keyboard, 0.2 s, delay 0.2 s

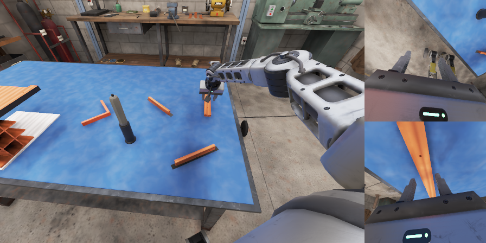R 143 459 640, 5 90 43, -99 0 11, 49. L -399 209 120, 0 100 0, 91 0 40, 70. Base. Head -23 45. Camera 1263, 0 71 71, 100 0 0

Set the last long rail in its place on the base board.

R> f8 w4 z3
